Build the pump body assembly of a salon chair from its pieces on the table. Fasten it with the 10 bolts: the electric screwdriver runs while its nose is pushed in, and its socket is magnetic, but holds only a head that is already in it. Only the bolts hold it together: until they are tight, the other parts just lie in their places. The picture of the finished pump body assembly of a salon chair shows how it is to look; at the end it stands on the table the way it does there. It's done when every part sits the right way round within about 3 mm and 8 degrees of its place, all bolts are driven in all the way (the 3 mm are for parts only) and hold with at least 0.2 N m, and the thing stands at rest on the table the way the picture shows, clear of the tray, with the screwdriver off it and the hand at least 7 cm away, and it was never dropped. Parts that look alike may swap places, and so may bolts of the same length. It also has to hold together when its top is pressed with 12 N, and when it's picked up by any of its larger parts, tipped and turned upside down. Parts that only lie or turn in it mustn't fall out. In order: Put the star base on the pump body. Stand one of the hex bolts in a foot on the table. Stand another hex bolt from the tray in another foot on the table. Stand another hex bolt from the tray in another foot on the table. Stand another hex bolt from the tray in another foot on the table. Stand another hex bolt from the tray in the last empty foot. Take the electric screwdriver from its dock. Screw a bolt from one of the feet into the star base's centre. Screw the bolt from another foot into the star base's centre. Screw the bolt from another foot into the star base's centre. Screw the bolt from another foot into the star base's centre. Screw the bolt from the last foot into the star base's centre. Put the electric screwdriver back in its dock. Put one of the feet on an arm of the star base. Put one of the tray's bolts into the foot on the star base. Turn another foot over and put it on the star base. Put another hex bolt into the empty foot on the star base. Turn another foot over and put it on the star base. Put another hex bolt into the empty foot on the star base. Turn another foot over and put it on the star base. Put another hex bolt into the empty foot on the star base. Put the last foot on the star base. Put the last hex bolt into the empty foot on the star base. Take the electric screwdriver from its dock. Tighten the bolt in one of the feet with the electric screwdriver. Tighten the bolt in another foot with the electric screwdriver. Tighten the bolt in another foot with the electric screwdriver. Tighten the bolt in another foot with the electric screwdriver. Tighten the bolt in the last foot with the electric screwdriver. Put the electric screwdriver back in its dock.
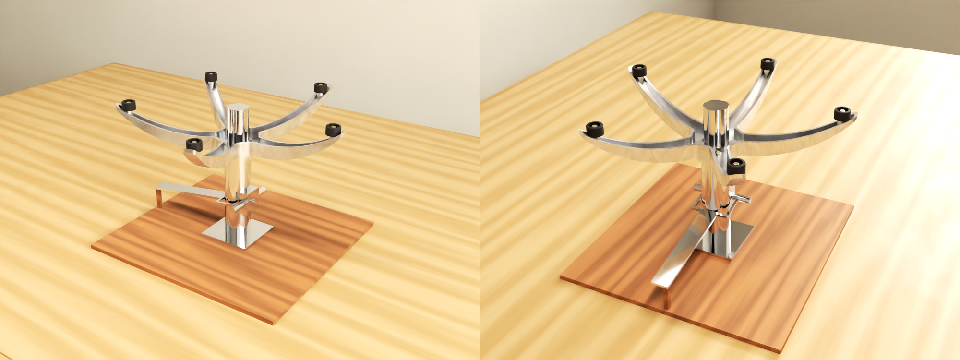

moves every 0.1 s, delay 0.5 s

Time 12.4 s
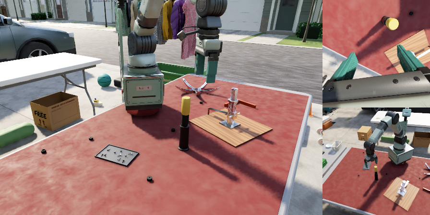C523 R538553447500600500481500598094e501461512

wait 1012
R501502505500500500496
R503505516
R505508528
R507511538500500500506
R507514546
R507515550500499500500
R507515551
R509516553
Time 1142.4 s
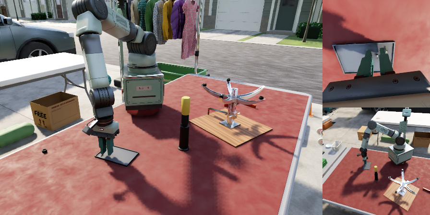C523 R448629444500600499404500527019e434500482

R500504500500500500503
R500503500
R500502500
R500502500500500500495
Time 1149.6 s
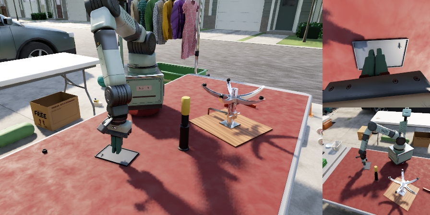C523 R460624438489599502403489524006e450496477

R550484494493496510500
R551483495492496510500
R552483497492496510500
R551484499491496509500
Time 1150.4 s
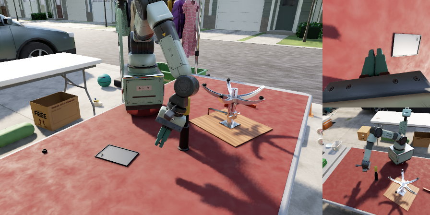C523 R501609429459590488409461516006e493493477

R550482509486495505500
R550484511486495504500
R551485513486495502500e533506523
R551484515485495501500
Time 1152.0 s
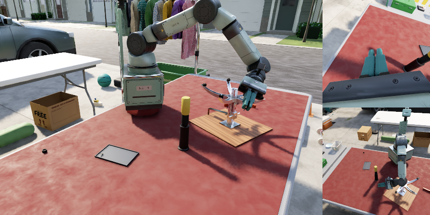C523 R582581452460545420409467526006e549499517

R531491531490493491500
R524498525492495493500
R515504517494496495500
R507510508
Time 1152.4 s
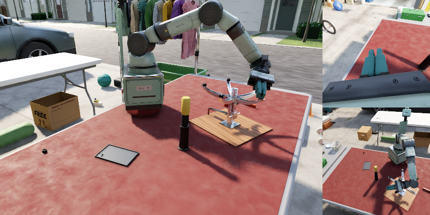C523 R600574466474530408404482522006e556502530

R503512503499499499500
R501511500
R501507500
R500504500
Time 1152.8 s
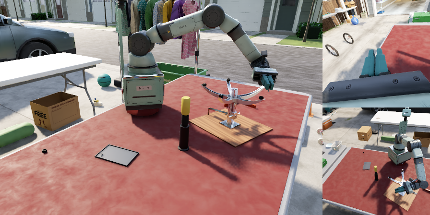C523 R613571479486519403401497514006e560506541

hold
hold
hold
hold
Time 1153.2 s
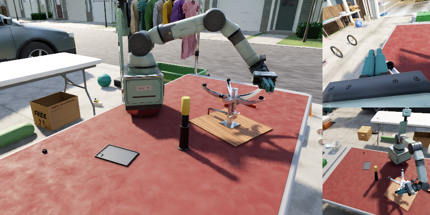C523 R615575481488517402401500512006e562510543

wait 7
R499500500
R497500500
R496500501
R495501501
R495501501e499497497
R495500501
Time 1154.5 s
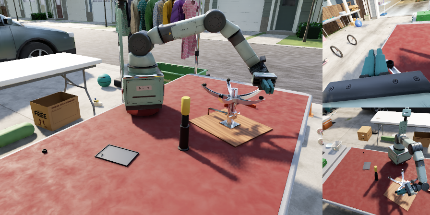C523 R615576481488517402401500512006e562510543

R494500500
R494500501
R494500501
R494500501
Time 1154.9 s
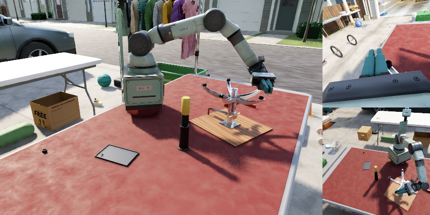C523 R613576481488517402401500512006e562509543

R495500501
R495501501
R496502501
R497502501
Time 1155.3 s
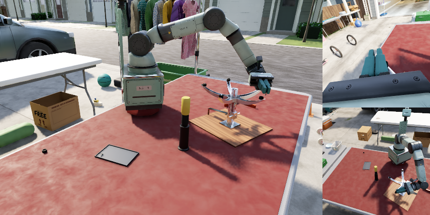C523 R611576481488517402401500512006e561508542

R498503500
R499503500
R500504500
R500503501
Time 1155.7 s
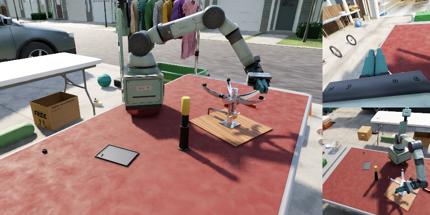C523 R609576482488517402401500512006e560506542

R500504501
R500503500
R500503500
R499503500
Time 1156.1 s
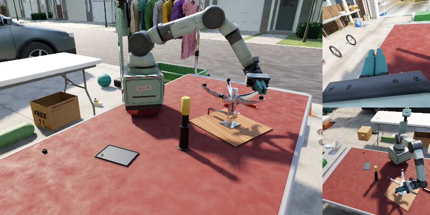C523 R608577482488517402401500512006e560506542

R500500500500500500500
hold
hold
hold
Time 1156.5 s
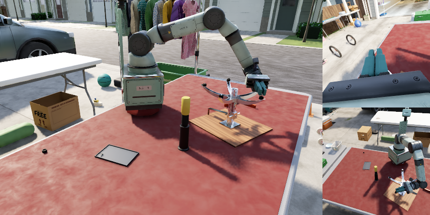C523 R608578482488516402401500512006e561507543

hold
hold
hold
hold
hold
